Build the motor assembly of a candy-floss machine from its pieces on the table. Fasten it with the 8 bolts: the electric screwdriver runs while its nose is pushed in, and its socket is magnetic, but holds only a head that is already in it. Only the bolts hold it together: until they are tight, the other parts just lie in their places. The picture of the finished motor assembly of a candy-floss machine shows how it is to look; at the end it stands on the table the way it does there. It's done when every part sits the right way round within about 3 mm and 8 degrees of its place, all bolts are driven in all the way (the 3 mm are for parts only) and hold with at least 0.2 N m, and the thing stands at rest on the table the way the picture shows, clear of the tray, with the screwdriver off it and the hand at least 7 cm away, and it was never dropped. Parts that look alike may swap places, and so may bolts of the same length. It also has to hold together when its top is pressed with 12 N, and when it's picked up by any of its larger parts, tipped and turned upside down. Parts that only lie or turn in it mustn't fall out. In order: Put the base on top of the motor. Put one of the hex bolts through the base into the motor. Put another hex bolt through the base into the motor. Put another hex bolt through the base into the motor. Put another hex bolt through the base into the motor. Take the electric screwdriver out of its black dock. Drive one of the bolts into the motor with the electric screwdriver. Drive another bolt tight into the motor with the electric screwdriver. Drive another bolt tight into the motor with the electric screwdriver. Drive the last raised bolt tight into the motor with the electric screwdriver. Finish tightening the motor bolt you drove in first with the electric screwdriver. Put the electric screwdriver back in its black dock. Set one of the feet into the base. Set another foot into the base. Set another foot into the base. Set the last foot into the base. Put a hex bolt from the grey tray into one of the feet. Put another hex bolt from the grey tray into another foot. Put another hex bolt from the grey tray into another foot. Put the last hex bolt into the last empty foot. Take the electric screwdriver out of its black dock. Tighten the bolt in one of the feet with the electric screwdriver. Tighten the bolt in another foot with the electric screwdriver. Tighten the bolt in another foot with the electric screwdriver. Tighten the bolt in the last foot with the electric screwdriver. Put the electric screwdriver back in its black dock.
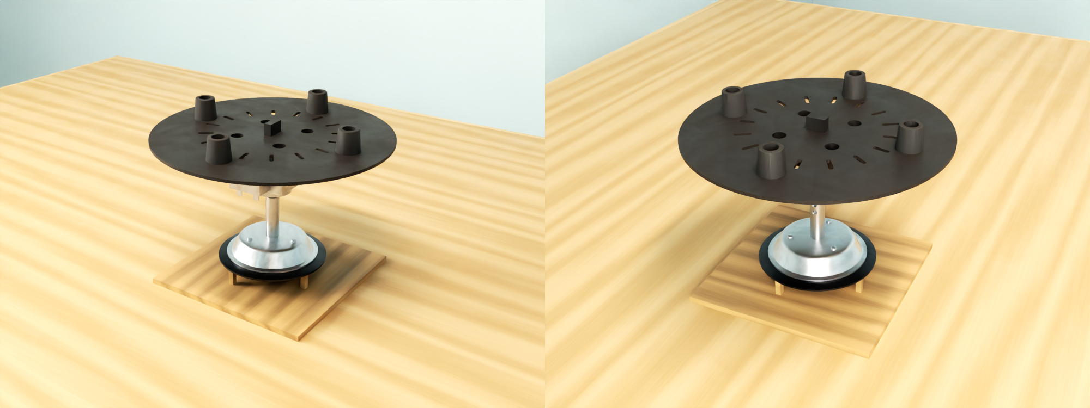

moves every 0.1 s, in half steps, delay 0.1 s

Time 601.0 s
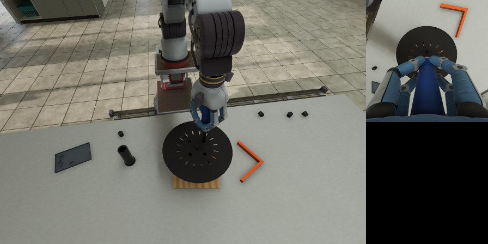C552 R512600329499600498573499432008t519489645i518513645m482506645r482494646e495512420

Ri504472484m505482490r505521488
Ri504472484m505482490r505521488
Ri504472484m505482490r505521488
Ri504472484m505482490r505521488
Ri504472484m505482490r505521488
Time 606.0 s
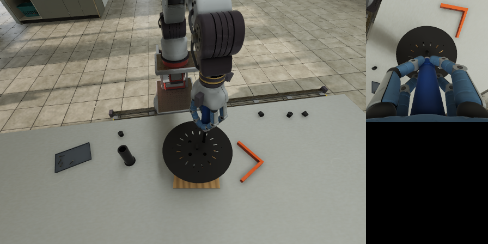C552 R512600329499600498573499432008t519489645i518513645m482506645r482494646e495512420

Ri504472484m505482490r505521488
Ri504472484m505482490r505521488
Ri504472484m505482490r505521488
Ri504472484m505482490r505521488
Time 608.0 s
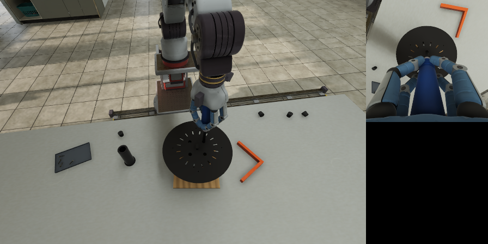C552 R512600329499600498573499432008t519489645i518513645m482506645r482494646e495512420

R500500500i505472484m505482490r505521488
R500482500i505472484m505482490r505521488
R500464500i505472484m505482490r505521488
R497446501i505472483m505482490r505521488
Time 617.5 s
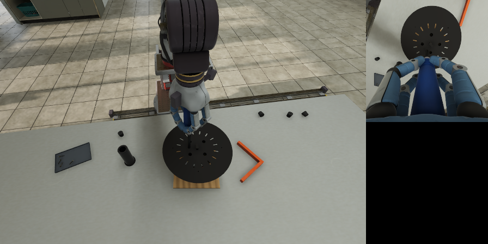C552 R499593321499600498573499432008t519489645i518513645m482506645r482494646e490515416

R500506472504500497500i505472484m505482490r505521488
R499510477i505472484m505482490r505521488
R499508486i505472484m505482490r505521488
R499504493i505472484m505482490r505521488
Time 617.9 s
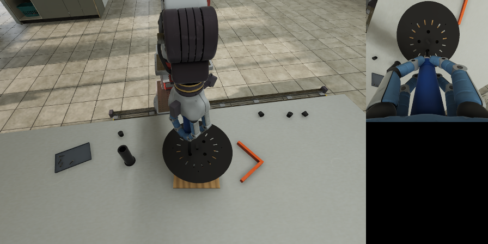C552 R499595317500600500573500432008t519489645i518513645m482506645r482494646e490520410

Ri505472484m505482490r505521488
Ri505472484m505482490r505521488
Ri505472484m505482490r505521488
Ri505472484m505482490r505521488
Ri505472484m505482490r505521488
Ri505472484m505482490r505521488
Ri505472484m505482490r505521488
Ri505472484m505482490r505521488
Ri505472484m505482490r505521488
Ri505472484m505482490r505521488
Ri505472484m505482490r505521488
Ri505472484m505482490r505521488
Ri505472484m505482490r505521488
Ri505472484m505482490r505521488
Ri505472484m505482490r505521488
Ri505472484m505482490r505521488
Ri505472484m505482490r505521488
Ri505472484m505482490r505521488
Ri505472484m505482490r505521488
Ri505472484m505482490r505521488
Ri505472484m505482490r505521488
Ri505472484m505482490r505521488
Ri505472484m505482490r505521488
Rt498517491i505472484m505482490r505521488
Ri505472484m505482490r505521488
Ri505472484m505482490r505521488
Ri505472484m505482490r505521488
Ri505472484m505482490r505521488
Ri505472484m505482490r505521488
Ri505472484m505482490r505521488
Ri505472484m505482490r505521488
Ri505472484m505482490r505521488
Ri505472484m505482490r505521488
Ri505472484m505482490r505521488
Ri505472484m505482490r505521488
Ri505472484m505482490r505521488
Ri505472484m505482490r505521488
Ri505472484m505482490r505521488
Ri505472484m505482490r505521488
Ri505472484m505482490r505521488
Ri505472484m505482490r505521488
Ri505472484m505482490r505521488
Ri505472484m505482490r505521488
Ri505472484m505482490r505521488
Ri505472484m505482490r505521488
Ri505472484m505482490r505521488
Ri505472484m505482490r505521488
R503498499i505472484m505482490r505521488
R506498501501500503500i505472484m505482490r505521488
R506500501500500504500i505472484m505482490r505521488
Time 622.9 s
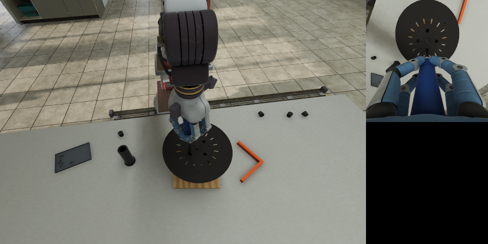C552 R499595316500600500573500432008t519489645i518513645m482506645r482494646e490521410

Ri505472484m505482490r505521488
R500500500i505472484m505482490r505521488
R500502500i505472484m505482490r505521488
R503504499i505472484m505482490r505521488
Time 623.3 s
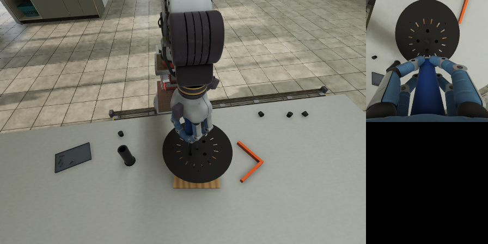C552 R500595316498600499573501432008t519489645i518513645m482506645r482494646e491521410

R502506501i505472484m505482490r505521488
R502504501i505472484m505482490r505521488
R500504500i505472484m505482490r505521488
R500504500i505472484m505482490r505521488
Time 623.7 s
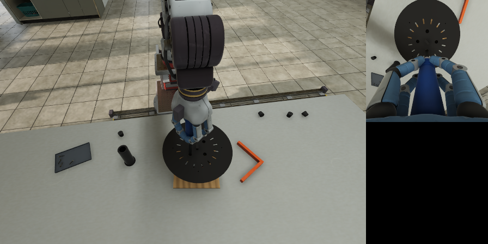C552 R500597316498600499573501432008t519489645i518513645m482506645r482494646e491521410

R497504501i505472484m505482490r505521488
R497502501i505472484m505482490r505521488
R499504502i505472484m505482490r505521488
R500506500i505472484m505482490r505521488
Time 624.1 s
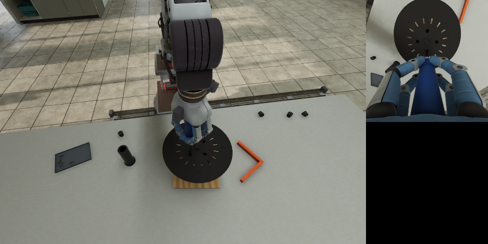C552 R500598317498600499573501432008t519489645i518513645m482506645r482494646e491521410

R500498500i505472484m505482490r505521488
Ri505472484m505482490r505521488
Ri505472484m505482490r505521488
Ri505472484m505482490r505521488
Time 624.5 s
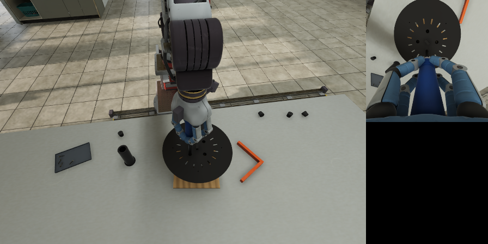C552 R500598317498600500573501432008t519489645i518513645m482506645r482494646e491521410

Ri505472484m505482490r505521488
Ri505472484m505482490r505521488
Ri505472484m505482490r505521488
Ri505472484m505482490r505521488
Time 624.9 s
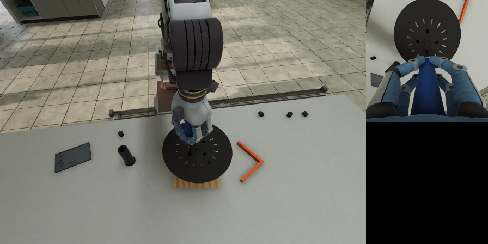C552 R500598317498600500573501432008t519489645i518513645m482506645r482494646e491521410

Ri505472484m506482490r505521488
Ri505472484m506482490r505521488
R500500500i505472484m506482490r505521488
R500504500i505472484m506482490r505521488
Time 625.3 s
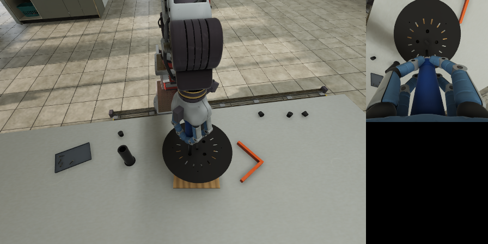C552 R500598317498600499573501432008t519489645i518513645m482506645r482494646e491521410

R498508499i505472484m506482490r505521488
R498510499i505472484m506482490r505521488
Ri505472484m506482490r505521488
R500508500i505472484m506482490r505521488
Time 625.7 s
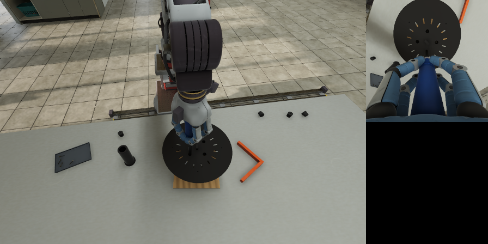C552 R500598317498600500573501432008t519489645i518513645m482506645r482494646e491521410

Ri505472484m506482490r505521488
R498508499i505472484m506482490r505521488
R500508500i505472484m506482490r505521488
Ri505472484m506482490r505521488
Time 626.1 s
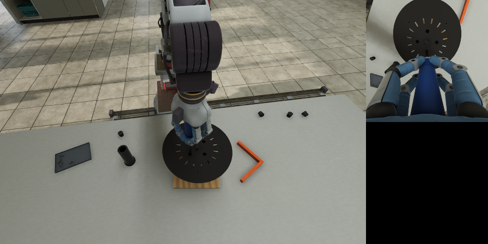C552 R500599317498600499573501432008t519489645i518513645m482506645r482494646e491521410

R500508500i505472484m506482490r505521488
Ri505472484m506482490r505521488
R498508499i505472484m506482490r505521488
R498510499i505472484m506482490r506521488
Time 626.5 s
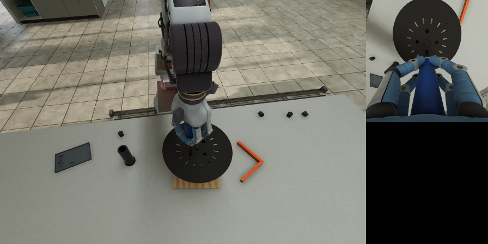C552 R500599317498600499573501432008t519489645i518513645m482506645r482494646e491521410

Ri505472484m506482490r506521488
Ri505472484m506482490r506521488
Ri505472484m506482490r506521488
Ri505472484m506482490r506521488
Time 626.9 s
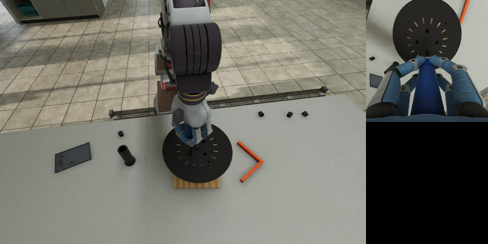C552 R500599317499600499573501432008t519489645i518513645m482506645r482494646e491521410

R500510500i505472484m506482490r506521488
Ri505472484m506482490r506521488
Ri505472484m506482490r506521488
Ri505472484m506482490r506521488
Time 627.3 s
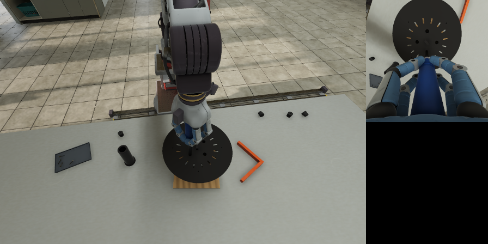C552 R500600317499600499573501432008t519489645i518513645m482506645r482494646e491521410

Ri505472484m506482490r506521488
R497510501i505472484m506482490r506521488
Ri505472484m506482490r506521488
Ri505472484m506482490r506521488
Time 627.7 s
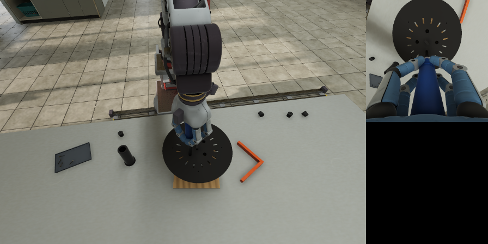C552 R500600317499600499573501432008t519489645i518513645m482506645r482495646e491521410

Ri505472484m506482490r506521488
R500510500i505472484m506482490r506521488
Ri505472484m506482490r506521488
Ri505472484m506482490r506521488
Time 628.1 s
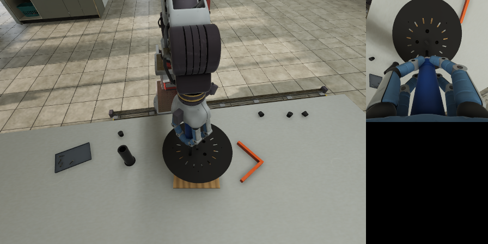C552 R500600317499600499573501432008t519489645i518513645m482506645r482494646e491521410

Ri505472484m506482490r506521488
Ri505472484m506482490r506521488
Ri505472484m506482490r506521488
Ri505472484m506482490r506521488
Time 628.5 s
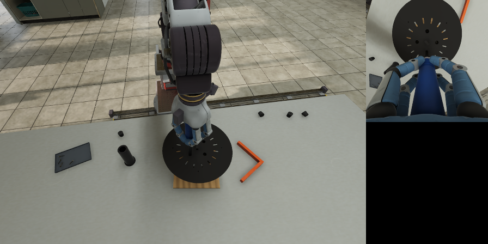C552 R500600317499600499573501432008t519489645i518513645m482506645r482494646e491521410

Ri505472484m506482490r506521488
Ri505472484m506482490r506521488
Ri505472484m506482490r506521488
Ri505472484m506482490r506521488
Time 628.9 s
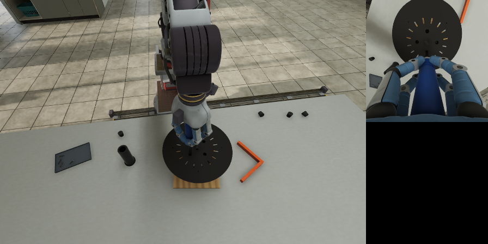C552 R500600317499600499573501432008t519489645i518513645m482506645r482494646e491521410

Ri505472484m506482491r506521488
Ri505472484m506482491r506521488
Ri505472484m506482490r506521488
Ri505472484m506482490r506521488
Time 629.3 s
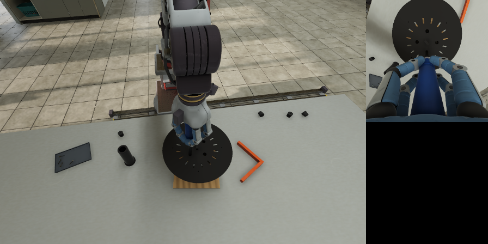C552 R500600317498600499573501432008t519489645i518513645m482506645r482494646e491521410

Ri505472484m506482490r506521488
Ri505472484m506482490r506521488
Ri505472484m506482490r506521488
Ri505472484m506482490r506521488
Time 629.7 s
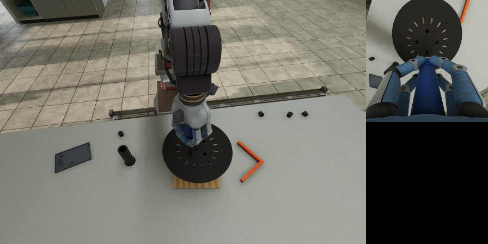C552 R500600317498600499573501432008t519489645i518513645m482506645r482494646e491521410

Ri505472484m506482491r506521488
Ri505472484m506482491r506521488
Ri505472484m506482490r506521488
Ri505472484m506482490r506521488
